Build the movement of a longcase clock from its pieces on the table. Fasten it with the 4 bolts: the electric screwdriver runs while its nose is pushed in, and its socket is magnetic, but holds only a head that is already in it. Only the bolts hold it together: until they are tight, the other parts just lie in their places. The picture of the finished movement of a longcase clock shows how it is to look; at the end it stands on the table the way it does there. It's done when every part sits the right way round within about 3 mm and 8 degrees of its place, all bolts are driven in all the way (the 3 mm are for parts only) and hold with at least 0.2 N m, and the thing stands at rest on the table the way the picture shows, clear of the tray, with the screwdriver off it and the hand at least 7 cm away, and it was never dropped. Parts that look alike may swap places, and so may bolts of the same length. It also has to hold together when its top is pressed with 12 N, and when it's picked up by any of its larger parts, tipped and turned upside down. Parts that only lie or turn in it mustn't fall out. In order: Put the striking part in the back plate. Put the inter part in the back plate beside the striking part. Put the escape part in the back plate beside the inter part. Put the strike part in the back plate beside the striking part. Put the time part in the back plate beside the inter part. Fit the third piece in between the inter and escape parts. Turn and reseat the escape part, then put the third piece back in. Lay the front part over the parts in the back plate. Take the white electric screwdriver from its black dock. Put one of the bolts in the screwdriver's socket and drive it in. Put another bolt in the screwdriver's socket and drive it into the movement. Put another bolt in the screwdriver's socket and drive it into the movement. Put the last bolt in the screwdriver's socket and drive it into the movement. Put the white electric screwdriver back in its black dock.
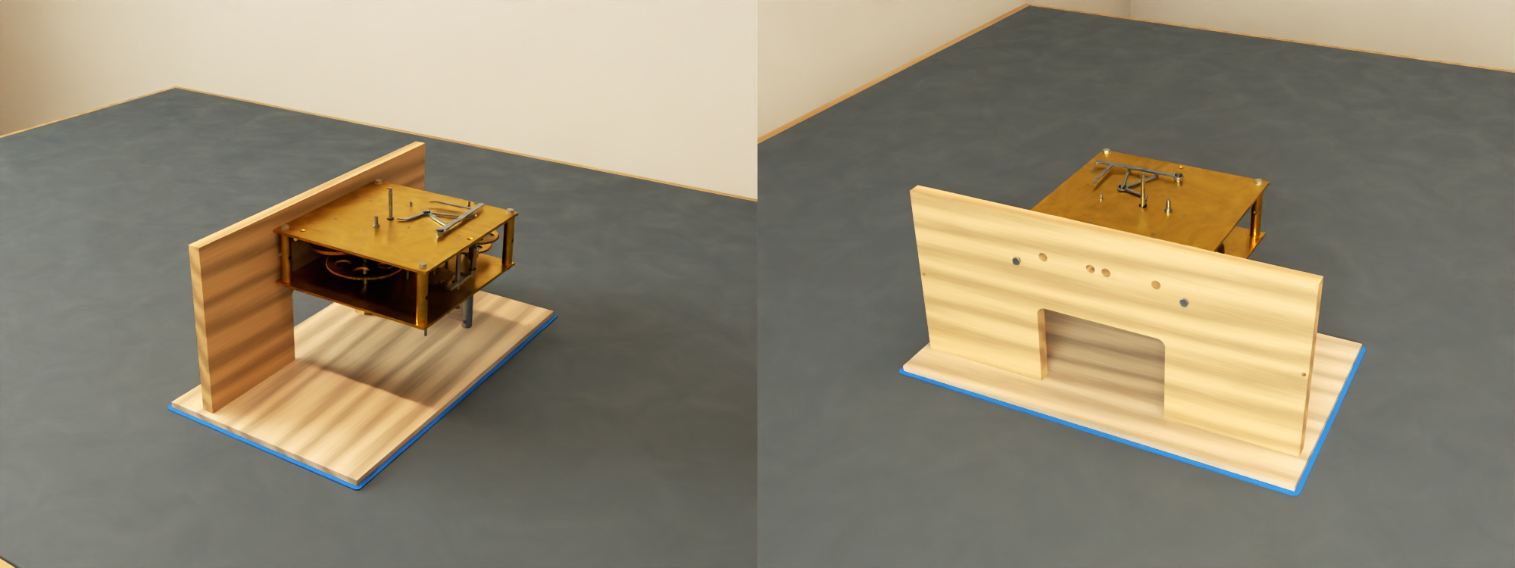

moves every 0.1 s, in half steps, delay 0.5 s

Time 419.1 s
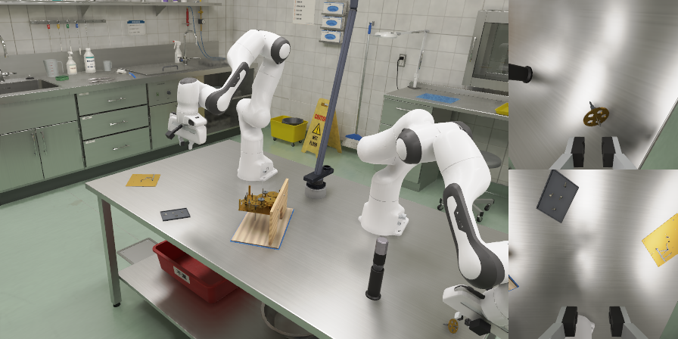C523 R428653676492600505425491565032e517550738 L649700472471580553587545480017e638598543

R415550553497548506500 L500508500528470480500
R420554550495546507500 L503508501522476485500
R424560548495546507500 L502506499515484489500
R429566545495548507500 L500502500508492493500
R432576543495548507500
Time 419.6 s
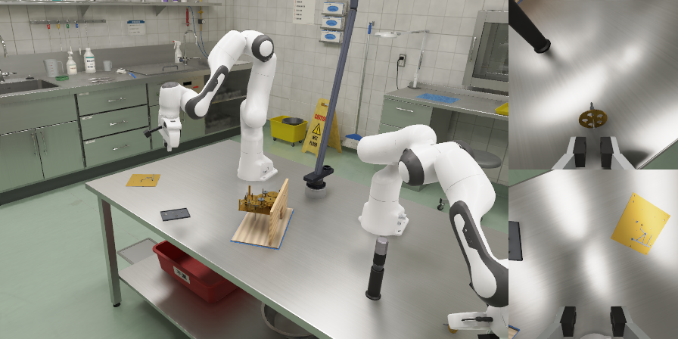C523 R405660689489599506460490591035e500549733 L649703471465569563593520529014e641613539

R439584539493546508500
R447588532492544507500e409548510
R461584524494538506500 L500502500
R471580518496528505500
R481570511498516504500
